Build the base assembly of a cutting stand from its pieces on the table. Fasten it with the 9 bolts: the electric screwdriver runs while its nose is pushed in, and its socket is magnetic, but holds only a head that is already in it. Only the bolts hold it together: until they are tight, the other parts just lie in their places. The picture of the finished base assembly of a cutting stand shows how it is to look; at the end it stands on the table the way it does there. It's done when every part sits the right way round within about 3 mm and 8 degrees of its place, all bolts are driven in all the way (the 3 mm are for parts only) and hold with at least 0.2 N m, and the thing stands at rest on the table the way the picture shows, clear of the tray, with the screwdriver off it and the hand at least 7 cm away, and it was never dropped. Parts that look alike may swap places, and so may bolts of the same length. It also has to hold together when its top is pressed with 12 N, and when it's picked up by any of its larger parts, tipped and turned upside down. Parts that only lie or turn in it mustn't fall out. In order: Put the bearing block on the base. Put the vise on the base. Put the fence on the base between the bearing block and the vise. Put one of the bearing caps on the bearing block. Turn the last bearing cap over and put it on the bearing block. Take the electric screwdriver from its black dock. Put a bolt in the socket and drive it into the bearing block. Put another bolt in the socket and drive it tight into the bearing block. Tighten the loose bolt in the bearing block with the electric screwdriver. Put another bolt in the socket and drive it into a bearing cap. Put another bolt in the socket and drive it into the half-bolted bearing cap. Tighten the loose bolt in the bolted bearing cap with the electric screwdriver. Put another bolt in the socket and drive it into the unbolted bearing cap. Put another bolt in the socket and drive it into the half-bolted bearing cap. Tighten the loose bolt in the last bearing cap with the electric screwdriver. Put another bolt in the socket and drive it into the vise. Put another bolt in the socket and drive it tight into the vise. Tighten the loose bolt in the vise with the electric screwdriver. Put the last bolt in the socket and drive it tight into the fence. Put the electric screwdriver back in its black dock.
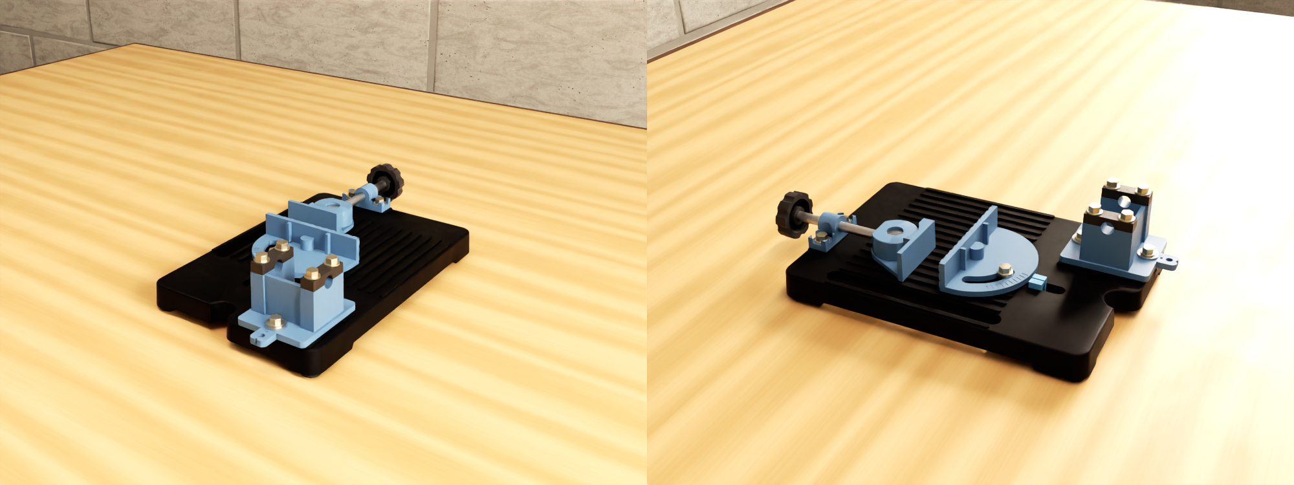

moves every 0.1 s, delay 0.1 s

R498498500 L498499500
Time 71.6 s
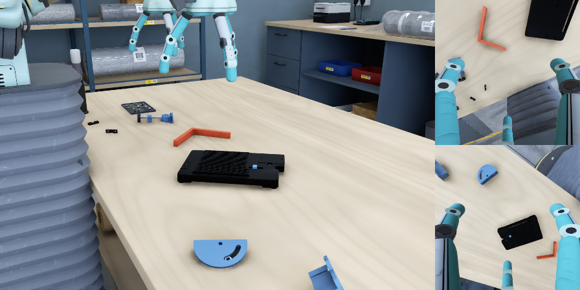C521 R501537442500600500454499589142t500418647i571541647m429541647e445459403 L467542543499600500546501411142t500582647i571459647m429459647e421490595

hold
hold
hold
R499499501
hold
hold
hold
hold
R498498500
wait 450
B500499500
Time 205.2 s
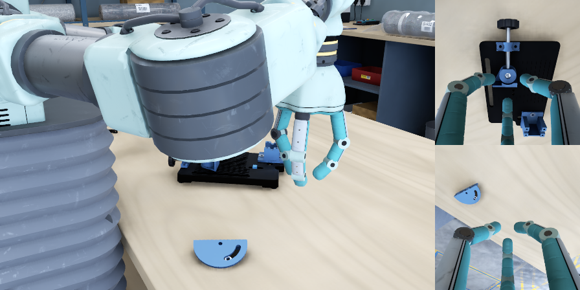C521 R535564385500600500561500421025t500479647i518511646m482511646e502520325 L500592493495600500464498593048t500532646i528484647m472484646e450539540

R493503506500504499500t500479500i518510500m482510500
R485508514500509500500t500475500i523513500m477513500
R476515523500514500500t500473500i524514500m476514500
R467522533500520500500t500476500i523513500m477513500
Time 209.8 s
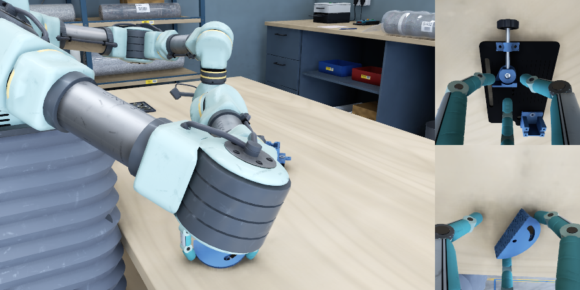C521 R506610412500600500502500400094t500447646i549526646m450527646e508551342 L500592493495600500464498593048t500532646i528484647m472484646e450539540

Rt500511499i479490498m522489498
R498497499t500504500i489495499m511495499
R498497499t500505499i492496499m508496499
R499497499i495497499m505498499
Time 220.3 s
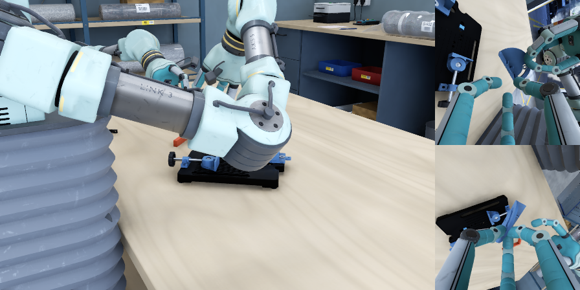C521 R500564474464587533450452572000t500489644i505504643m495504643e517554398 L485568490550548427540413470023t500520647i517491646m483490646e395554565

hold
R500498499
hold
hold
hold
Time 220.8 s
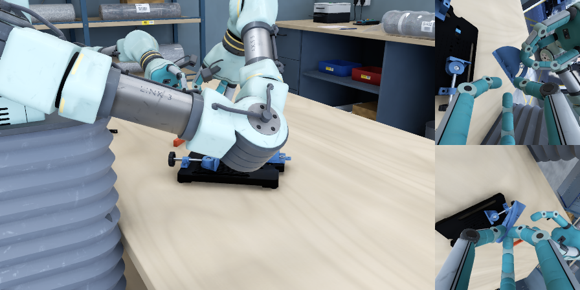C521 R500564476463586535456451575000t500489644i505504643m495504643e516555400 L484568490550546427536412469023t500520647i517491646m483490646e394555565

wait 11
L501500497
L502501494500501500500
L506504489500501501500
L511507484501501502500
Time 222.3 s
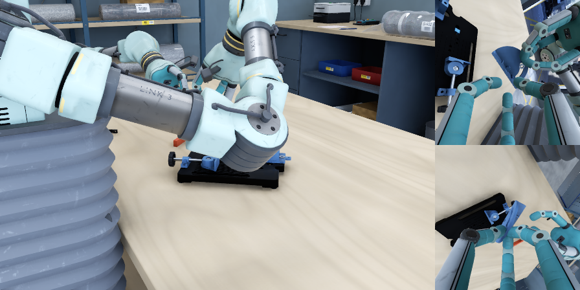C521 R500564476463586535456451575000t500489644i505504643m495504643e516555400 L485568489549546427536412469023t500520647i517491646m483490646e395555565

L513508481501501503500
L511507482
L508506486
L505504489
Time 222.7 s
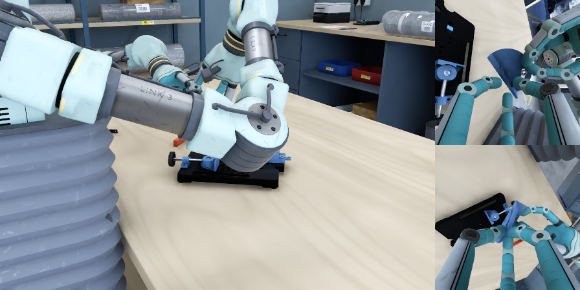C521 R500564476463586535456451575000t500489644i505504643m495504643e516555400 L489572483547548426538413468023t500520647i517491646m483490646e402557563

L503502493
hold
L500500498
Lt500498500
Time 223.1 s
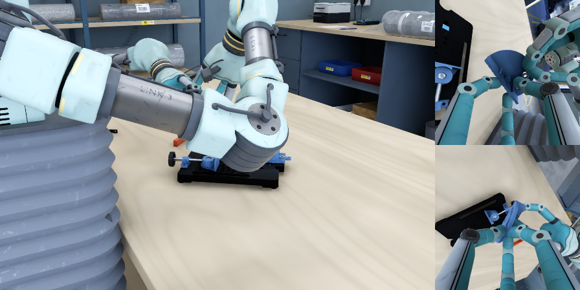C521 R500564476463586535456451575000t500489644i505504643m495504643e516555400 L491573481547548426538413468023t500520647i517490646m483490646e405559561

Lt500494500i497502501m504502500
hold
Lt500494500i496502500m504503500
Lt500494500i495503500m504503500
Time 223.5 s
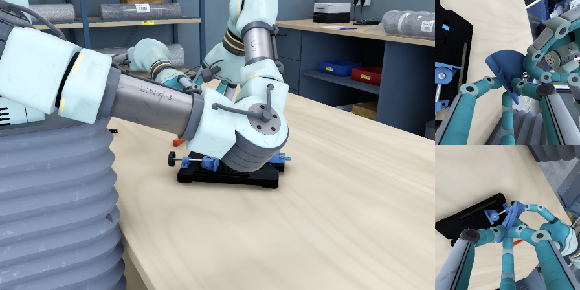C521 R500564476463586535456451575000t500489644i505504643m495504643e516555400 L491573481547548426538413468016t500515647i515491647m486491647e405559561

Lt500494500i495503500m500501500
Lt500494500i495504500
Lt500493499i494504499
Lt500499499i493505499
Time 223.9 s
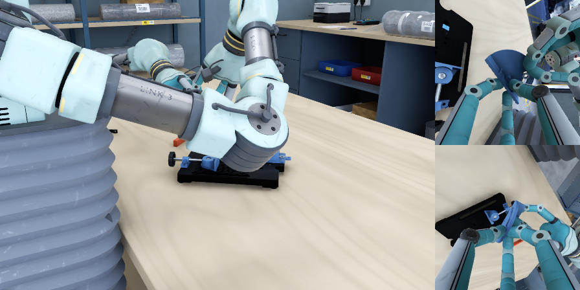C521 R500564476463586535456451575000t500489644i505504643m495504643e516555400 L491573481547548426538413468011t500510648i512492648m486492647e405559561

Li493506498
Lt500491496i491508494m508505496
Lt500480490i481514485m520512488
Lt500472483i471519473m529517478
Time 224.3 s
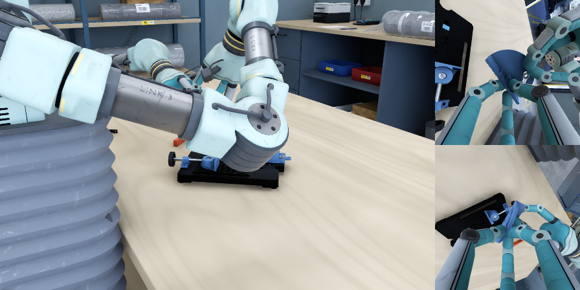C521 R500564476463586535456451575000t500489644i505504643m495504643e516555400 L491573481547548426538413468003t500509647i505493647m491493645e405559561

Lt500471480i472521473m526518478
Lm523518480
hold
Li474522475
hold
Li475522475m522519480
hold
Rt500517491i482489487m518489486
Rt500506497i493496496m507496496 Li475523475
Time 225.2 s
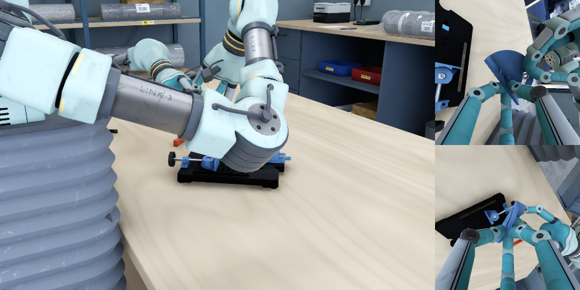C521 R500564476463586535456451575000t500489644i505504643m495504643e516555400 L491573481547548426538413468001t500507647i504493646m493493644e405559561

Rt500499500i501500500m499500500 Li476523475
Rt500498500i502501500m498501500 Lm521519480
Rt500497499i503502499m498501499 Lt501472480m521519481
Rt500497499i503502499m497502499 Li476523476
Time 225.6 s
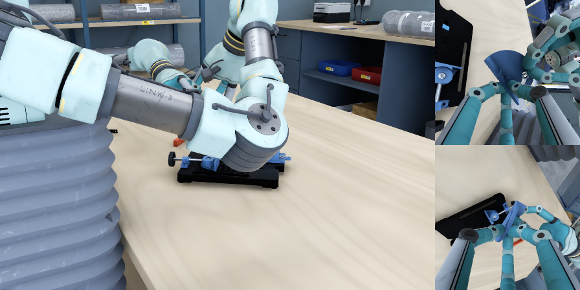C521 R500564476463586535456451575005t500486645i507505643m493505644e516555400 L491573481547548426538413468001t500507647i504493646m493493644e405559561

Rt500494500i507504501m493504501 Lt501471480
Rt500494501i508504503m491504503 Lt501471480i477524476m525517478
Ri507504503m492504503
R501496497t500498501
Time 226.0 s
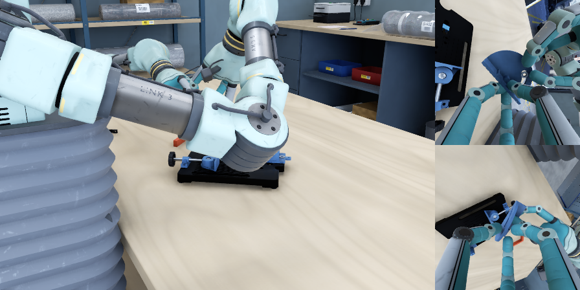C521 R500564476463586535456451575021t500480645i515509645m485509645e516555400 L491573481547549426538413467001t500507647i504493646m493493644e405559561

R502491495i503501501m497501501 Lt500471479
R505485493t500500501i502501501 Li478525476
R507480492
R510475490
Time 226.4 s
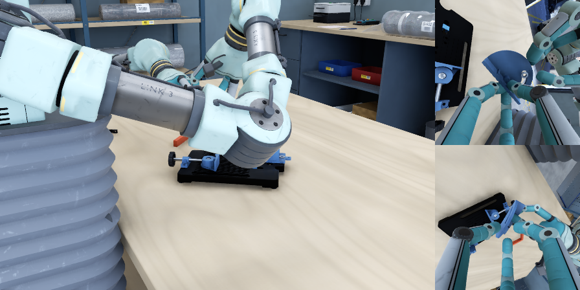C521 R501561474463586535456451575025t500479646i517510646m483510646e517553399 L491573481547549426538413467001t500507647i504493646m493493644e405559561

R510473489 Li478525477
R509477490
R506484493
R503491496 Li479525477
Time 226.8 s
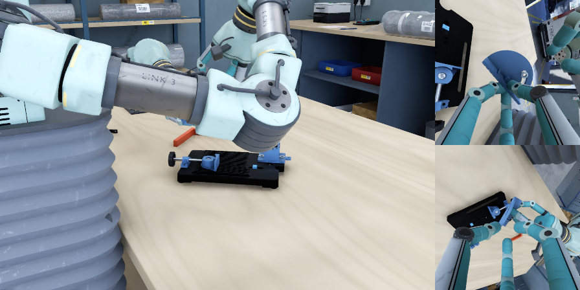C521 R505552471463586535456451575025t500479647i518510646m482510646e520546397 L491573481547548426538413467001t500507647i504493646m493493644e405559561

hold
hold
hold
hold
Lt500470478
Li480526478
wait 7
Li481526479
Lt499470477
Lt499470477
R499499497500499499500 L500498499501500501500t499470477i481527479
